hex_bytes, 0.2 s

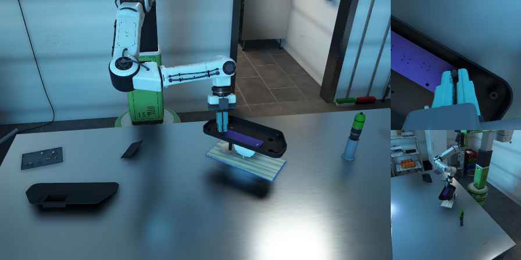R 101 703 1083, 4 94 -33, -99 0 -12, 8. Base. Camera 844, 0 55 84, 100 0 0

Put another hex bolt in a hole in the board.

7F87FF81C800800800ED6800800800
